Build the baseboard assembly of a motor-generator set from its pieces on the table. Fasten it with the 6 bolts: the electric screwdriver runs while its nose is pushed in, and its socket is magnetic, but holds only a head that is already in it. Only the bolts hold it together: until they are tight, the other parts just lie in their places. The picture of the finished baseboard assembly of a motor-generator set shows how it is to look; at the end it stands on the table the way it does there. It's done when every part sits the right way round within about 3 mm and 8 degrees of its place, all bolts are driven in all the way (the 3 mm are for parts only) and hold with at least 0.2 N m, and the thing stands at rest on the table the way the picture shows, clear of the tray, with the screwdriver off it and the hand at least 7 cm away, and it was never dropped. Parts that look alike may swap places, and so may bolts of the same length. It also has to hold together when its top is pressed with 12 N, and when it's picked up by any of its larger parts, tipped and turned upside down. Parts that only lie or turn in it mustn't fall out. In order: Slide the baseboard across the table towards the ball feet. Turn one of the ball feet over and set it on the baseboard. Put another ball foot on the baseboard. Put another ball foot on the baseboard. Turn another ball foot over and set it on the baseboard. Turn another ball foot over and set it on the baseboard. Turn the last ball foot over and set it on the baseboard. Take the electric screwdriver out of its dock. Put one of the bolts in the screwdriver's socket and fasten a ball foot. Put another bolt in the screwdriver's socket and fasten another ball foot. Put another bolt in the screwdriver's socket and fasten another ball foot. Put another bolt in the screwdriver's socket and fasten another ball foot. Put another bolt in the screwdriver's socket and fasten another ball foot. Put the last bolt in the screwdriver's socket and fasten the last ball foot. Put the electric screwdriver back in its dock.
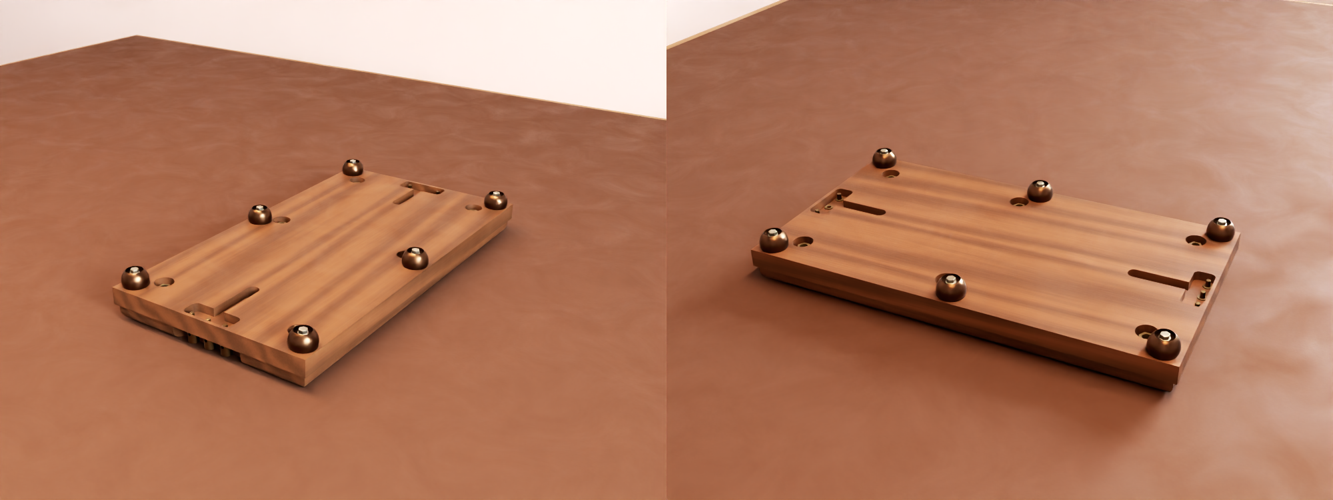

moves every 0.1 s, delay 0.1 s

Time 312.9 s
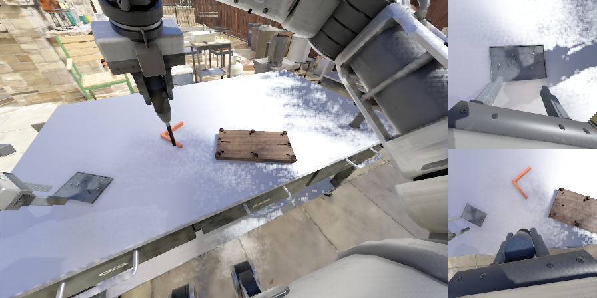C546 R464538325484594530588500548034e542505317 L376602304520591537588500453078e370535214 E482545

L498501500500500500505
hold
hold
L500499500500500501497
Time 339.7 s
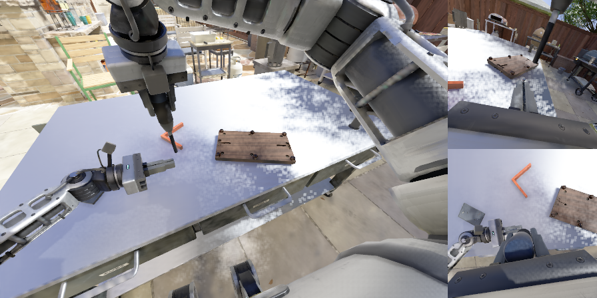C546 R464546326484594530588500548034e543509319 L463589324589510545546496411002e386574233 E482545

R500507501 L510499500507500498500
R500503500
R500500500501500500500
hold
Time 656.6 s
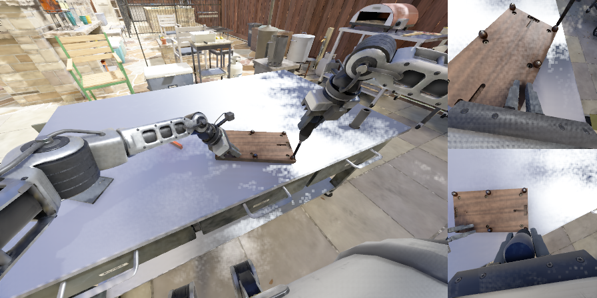C546 R565572346496595532599500512034e618530279 L513606349565575515523500403013e433547287 E482545

R499502499
R499501499
R500501499
R501500499
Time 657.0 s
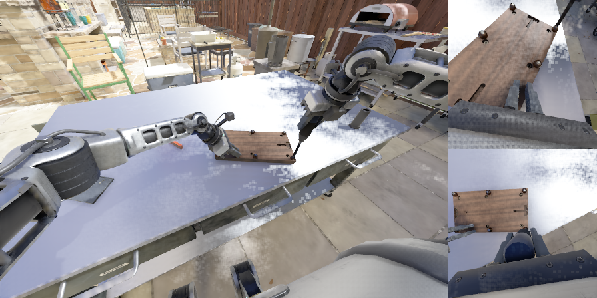C545 R564572345497595532599499512034e618530279 L513606349565575515523500403013e433547287 E482545

R501500499
R501500500
R501501501
R500501502
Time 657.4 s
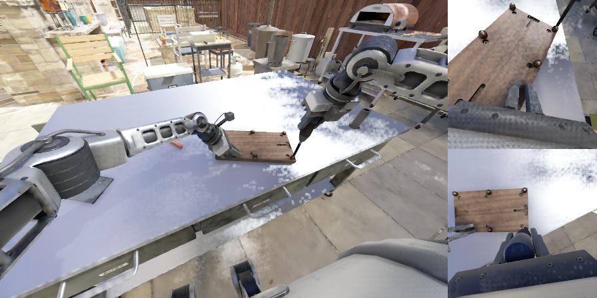C546 R565572345496595532599500512034e618530278 L513606349565575515523500403013e433547287 E482545

R499500501
R498500500
R498500499
R499500498
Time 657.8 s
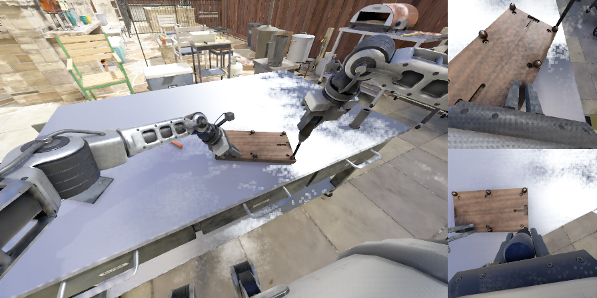C545 R564572346497595532599499512034e618530279 L513606349565575515523500403013e433547287 E482545

R500500498
R501500498
R502500499
hold
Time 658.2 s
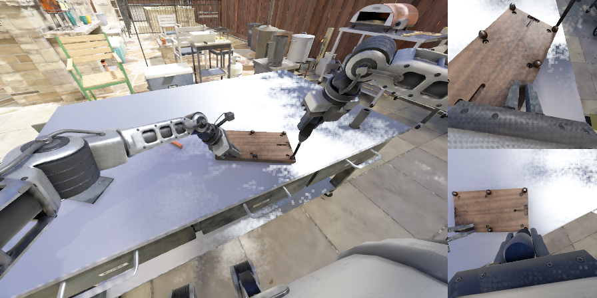C546 R564572345496594533599500512034e618530278 L513606349565575515523500403013e433547287 E482545

R501501500
R500501501
hold
hold
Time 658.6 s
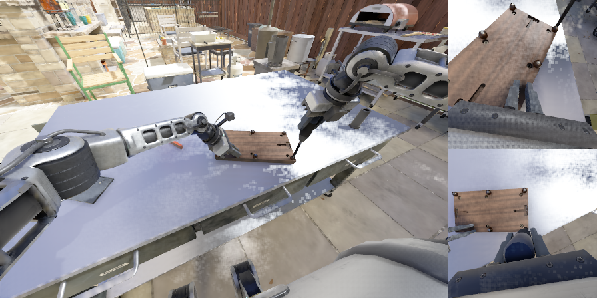C545 R564572345496595532599500512034e618530278 L513606349565575515523500403013e433547287 E482545

hold
hold
Re499508503
Le500500500
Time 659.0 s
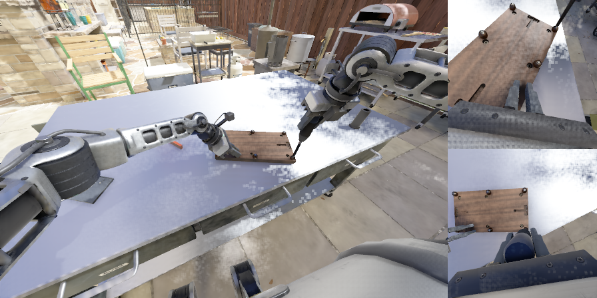C545 R564571345496595532599500512034e618531279 L513606349565575515523500403013e433547287 E482545

Re499503502
hold
R500500500
hold
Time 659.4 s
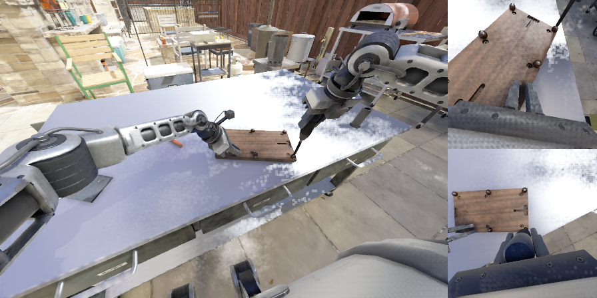C545 R564570346496595532599500512034e618530279 L513604349565575515523500403013e433546287 E482545

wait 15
R500501500
R500502500
R500503499
R500504499
hold
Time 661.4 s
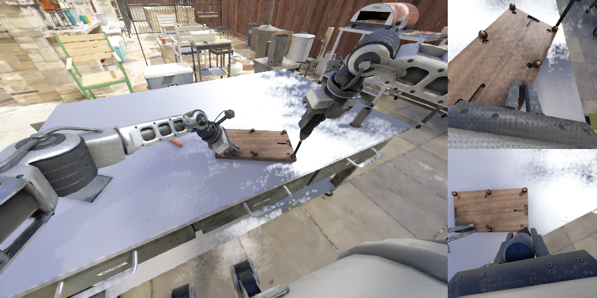C545 R564570345496595532599500512034e618530279 L513604349565575515523500403013e433546287 E482545

R500504500
hold
hold
R500504499
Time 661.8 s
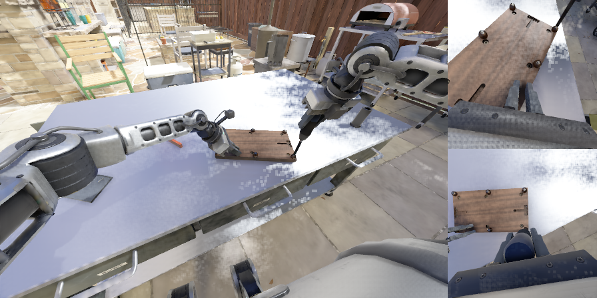C545 R564570345496595532599500512034e618530279 L513604349565575515523500403013e433546287 E482545

hold
hold
R500504500
hold
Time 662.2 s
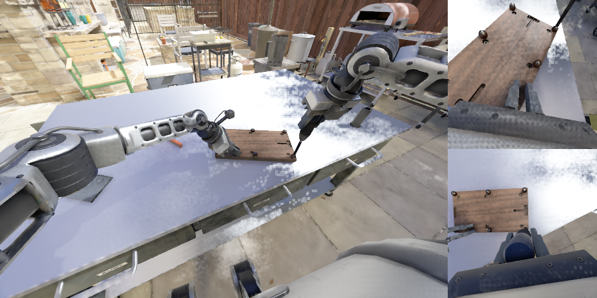C545 R564570345496594533599500512034e618530279 L513604349565575515523500403013e433546287 E482545

R500504500
hold
R500504500
hold
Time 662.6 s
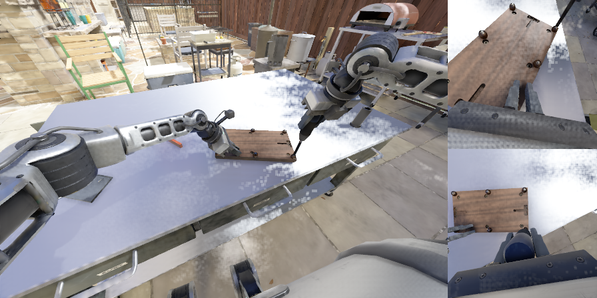C545 R564571345496595532599500512034e618530279 L513604349565575515523500403013e433546287 E482545

R500504499
hold
R500505500
hold
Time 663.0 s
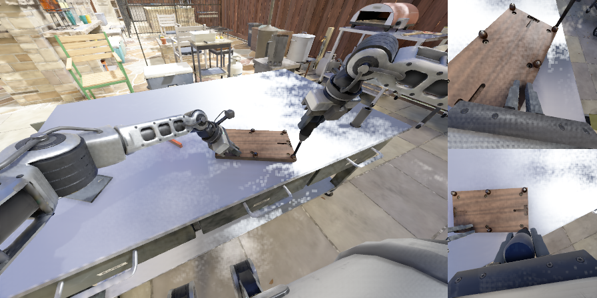C545 R564571345496594533599500512034e618530279 L513604349565575515523500403013e433546287 E482545

hold
hold
hold
hold
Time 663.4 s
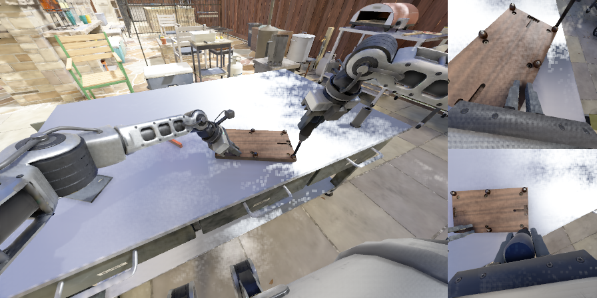C545 R564571345496595532599500512034e618530279 L513604349565575515523500403013e433546287 E482545

hold
hold
R500504499
hold
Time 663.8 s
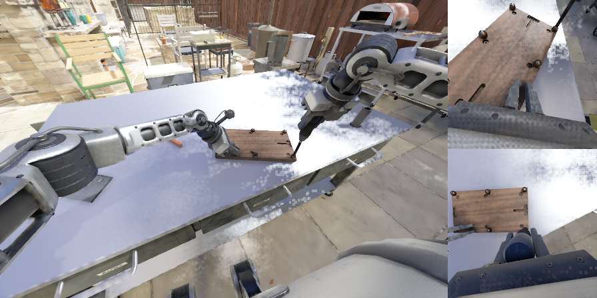C545 R564571345496595532599500512034e618530279 L513604349565575515523500403013e433546287 E482545

hold
R500504500
R500505500
hold
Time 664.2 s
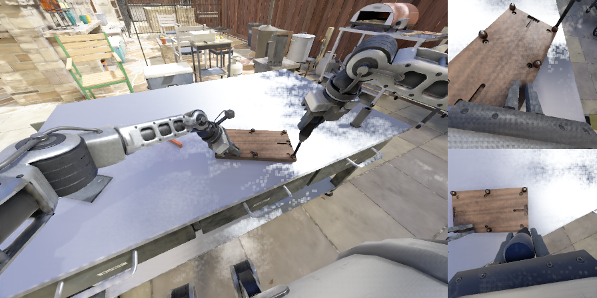C545 R564571345496595532599500512034e618530279 L513604349565575515523500403013e433546287 E482545

hold
hold
hold
hold
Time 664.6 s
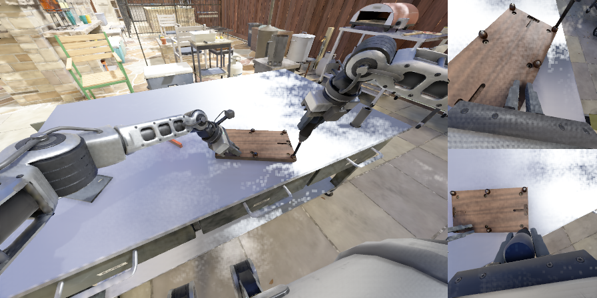C545 R564572345496595532599500512034e618530279 L513604349565575515523500403013e433546287 E482545

hold
hold
hold
R500504500
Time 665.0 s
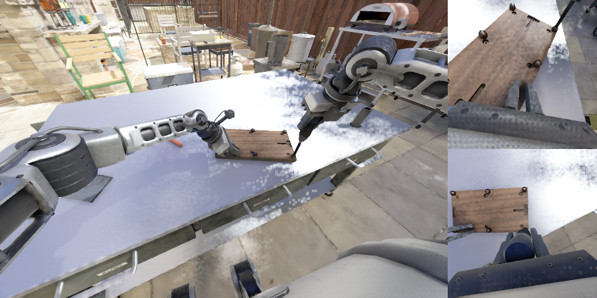C545 R564572345496595532599500512034e618530279 L513604349565575515523500403013e433546287 E482545

hold
hold
R500504499
hold
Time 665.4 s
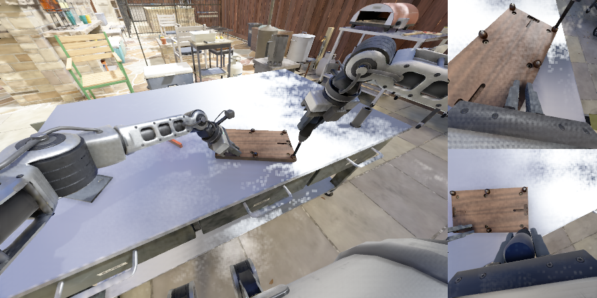C545 R564572345496595532599500512034e618530279 L513604349565575515523500403013e433546287 E482545

hold
R500505500
hold
hold
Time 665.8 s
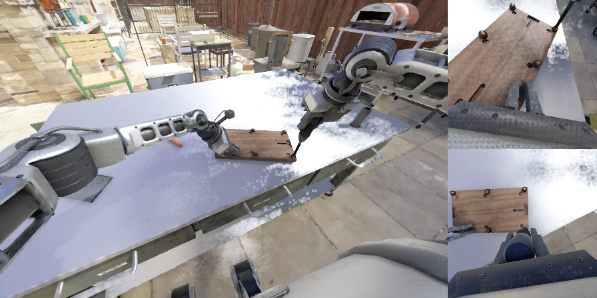C545 R564572345496594533599500512034e618530279 L513604349565575515523500403013e433546287 E482545

hold
R501504499499501500500
hold
hold
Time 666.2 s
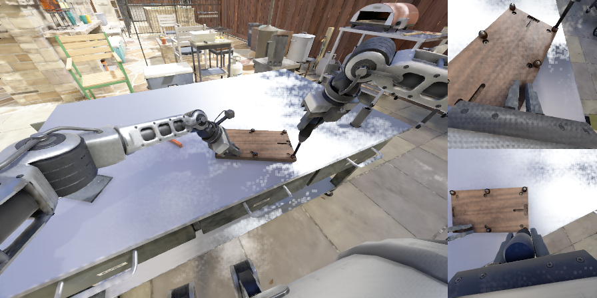C545 R564572345496594533599500512034e618530278 L513604349565575515523500403013e433546287 E482545

R500504500
hold
Re498515503
Le500500500
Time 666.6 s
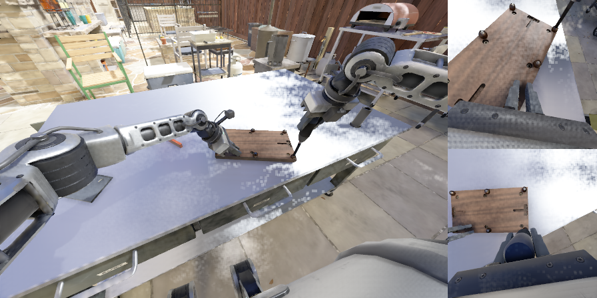C545 R564571345497594533599499512034e618531279 L513602350565575515523500403013e432545288 E482545

Re499507501
Le501499499
Re499505501
Le502498500
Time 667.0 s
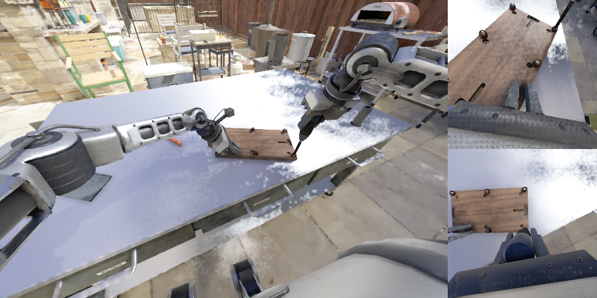C545 R564571345497594533599499512034e618531279 L513602350565575515523500403013e432545287 E482545

Re499505500
hold
hold
hold
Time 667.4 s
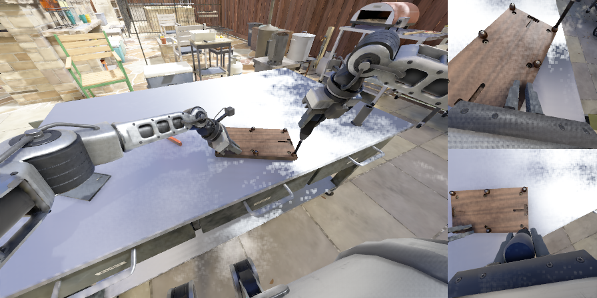C545 R564570345497594533599499512034e618532279 L513601349565575515523500403013e432544287 E482545

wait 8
R500503499 L500502500
R500501499 L500504500
R500499499 L500504500
R500497499
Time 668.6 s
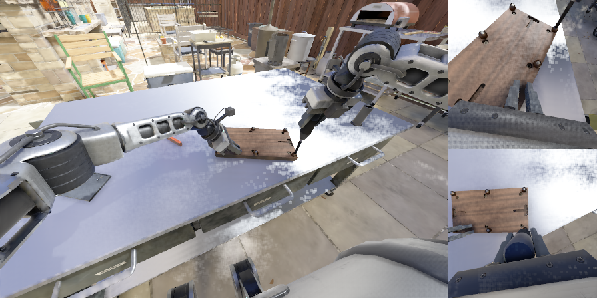C545 R564569345497594533599499512034e618531279 L513602350565574515523500403013e432544288 E482545

R500494499
R500490499
R500488499
R500490501
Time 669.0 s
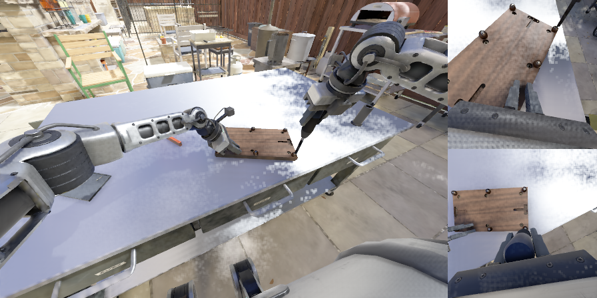C545 R564566345497595531599499512034e618531280 L513601350565574515523500403013e432544287 E482545

R500486501 L500498499
R500481500 L499491499
R500483500 L489484498499499502500
R500488500 L476482495498499504500
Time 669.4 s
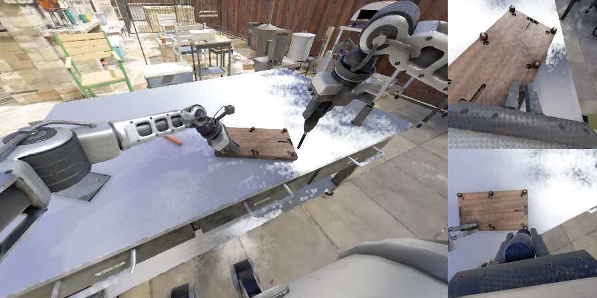C546 R564559345497595532599500512034e617531282 L511598349564575515524499403013e429541287 E482545

R499494500 L464487491498499506500
R499497500 L456493489497498507500
L451495488496498507500
L450493488496498507500
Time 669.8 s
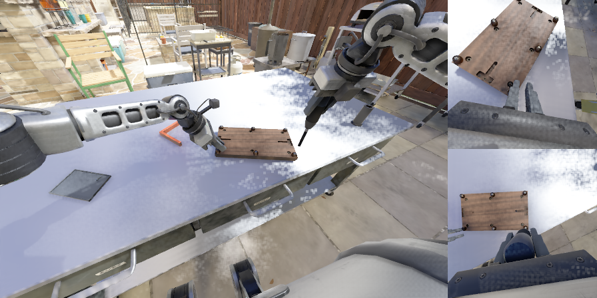C546 R564558345497595532599500512034e616531282 L493593345556582514527498404013e416533284 E482545

L451493487496498508500
L452495487496498508500
L452496488496498508500e477484485
R500499500 L451496488497498508500
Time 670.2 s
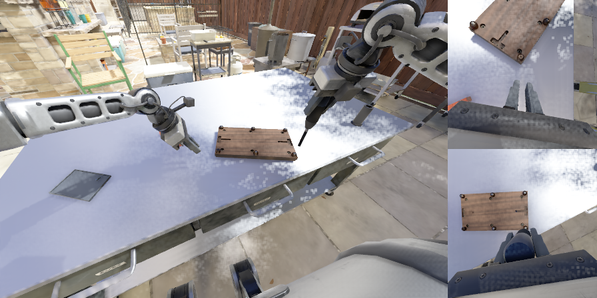C545 R564558345497595532599500512034e616531282 L471590339545589511530496405013e403526277 E482545

L451496488497498508500
L450497488496498509500
L449498488497498509500
L449501488497498508503
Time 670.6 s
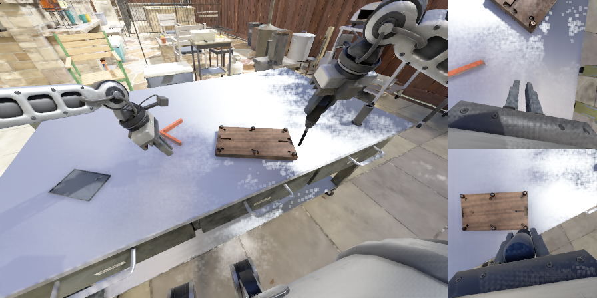C546 R564557345497595532599500512034e616531283 L449589334533594508534496406013e394521269 E482545

L450502489497497508500
L451503489497497508497e487493485
L452503489497498508500
L452502490497498508500
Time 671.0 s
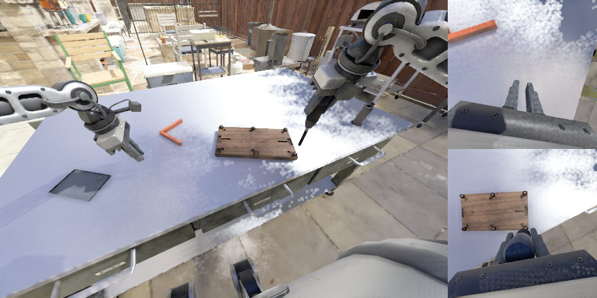C546 R564558345497595532599500512034e616531283 L427590329522598505538497408013e387520262 E482545

L453503489497497508500
L453503489497497509500
L453504489497497509500
L452506490498498508500e493498490
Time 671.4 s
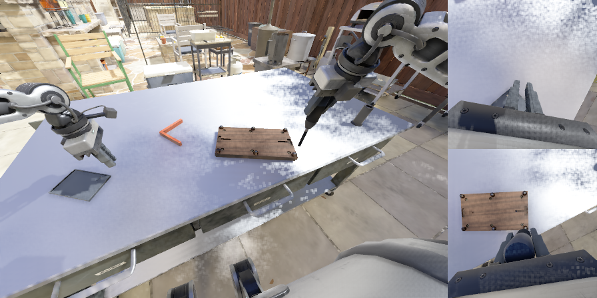C546 R564558345497595532599500512034e616531283 L409591325510599502542498409013e384519257 E482545

L456510492498498507503
L464515494499498506500
L478517496499499504497
L491515498
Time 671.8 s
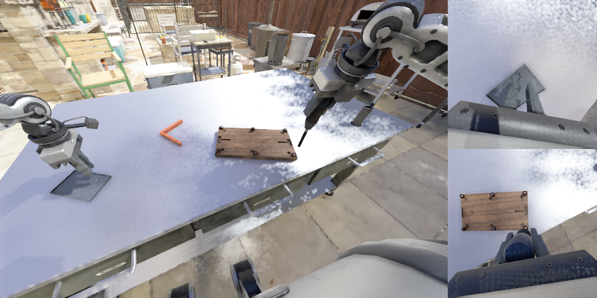C546 R564559345497595532599499512034e617531282 L391598322501600500545499411016e381522253 E482545

L498509499
hold
hold
L500500500
hold
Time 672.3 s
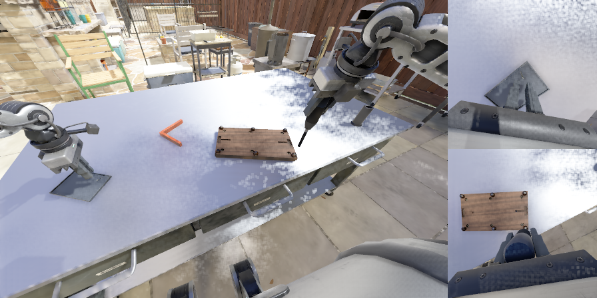C546 R564559345497595532599500512034e616531282 L390600321500600500545500411013e381523254 E482545

L500500500500500500503
hold
L500500500500500500497
hold
hold
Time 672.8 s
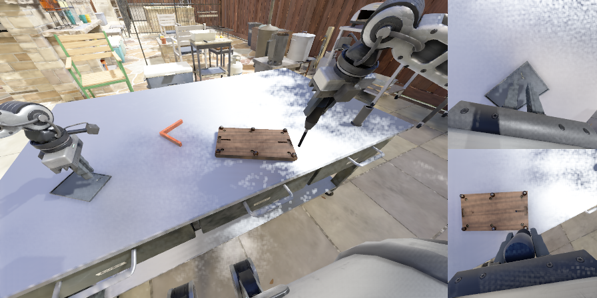C546 R564559345497595532599500512034e616531282 L390600321500600500545500411013e381523254 E482545

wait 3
L500500500500500500503
hold
L500500500500500500497
hold
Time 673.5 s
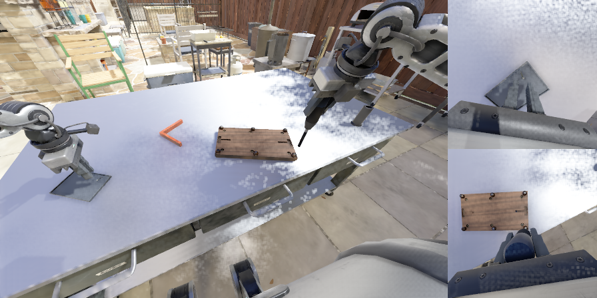C546 R564559345497595532599500512034e616531282 L390601321500600500545500411012e381523254 E482545

hold
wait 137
L500502499
L499503499
L499503499
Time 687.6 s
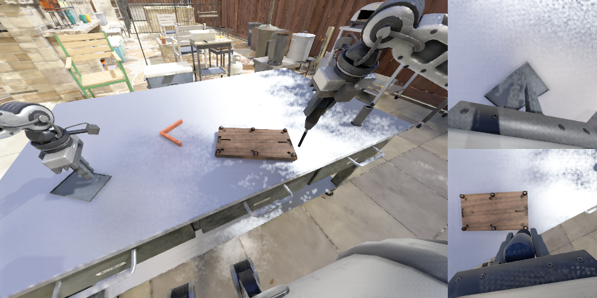C546 R564559345497595532599500512034e616531282 L390601321500600500545500411012e381523254 E482545

L499503499
L499504499
L499505499
L499506500
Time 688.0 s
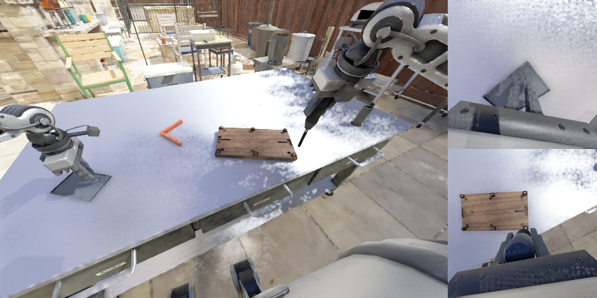C546 R564559345497595532599500512034e616531282 L389603321500600500545500411012e381524254 E482545

L499506500
L499505500500501500500
L499505500
L500505500
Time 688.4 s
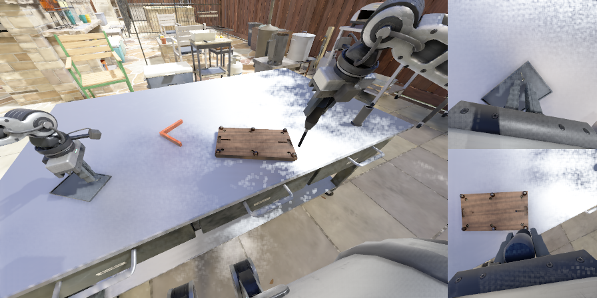C546 R564559345497595532599500512034e616531282 L389605321500600499544499410012e381525254 E482545

L500505500
L500505499
L500505499
L500505499
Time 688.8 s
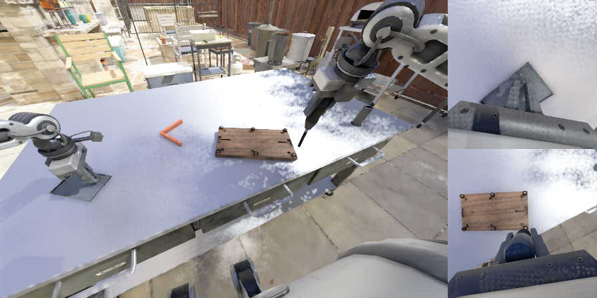C546 R564559345497595532599500512034e616531282 L389607321500600499544499410012e381526254 E482545

L500505500
L500505500
L500505500
L500504500
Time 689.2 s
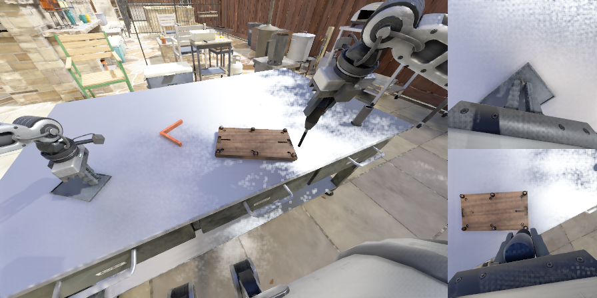C546 R564559345497595532599500512034e616531282 L389610321500600500544500410012e381527255 E482545

L500500500
hold
hold
hold
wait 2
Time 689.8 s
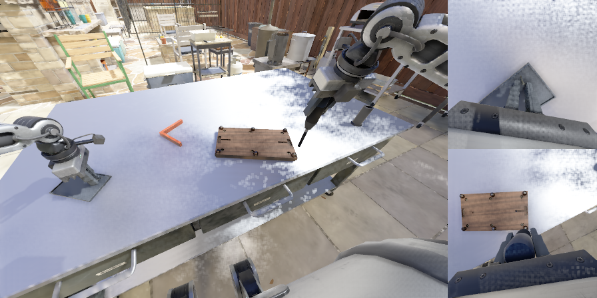C546 R564559345497595532599500512034e616531282 L389610321500600499544499410012e381527255 E482545

L500500500500500500497
hold
L500500499500501500497
hold
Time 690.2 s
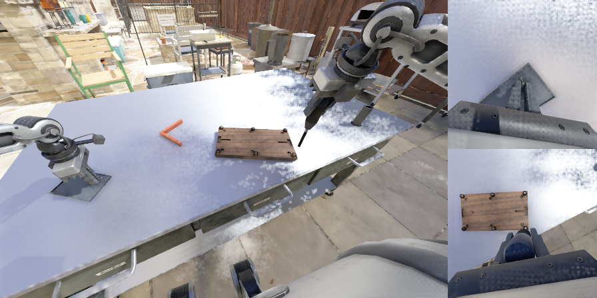C546 R564559345497595532599500512034e616531282 L389610321500600499544500410006e381527255 E482545

hold
L500500500
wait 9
L500497500
L499493500
L496491496
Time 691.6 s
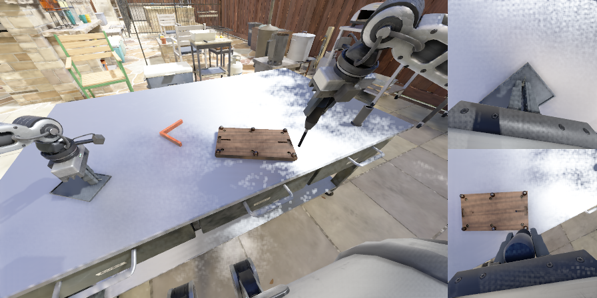C546 R564559345497595532599500512034e616531282 L389608321500600499543499410006e381526254 E482545

L492493490
L490498489
L493504492
L497506496
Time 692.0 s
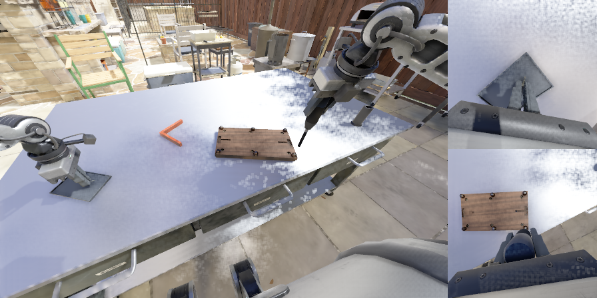C545 R564559345497595532599500512034e616531282 L386607317500600500543500410006e379526251 E482545

hold
hold
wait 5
L500501499
L500502499
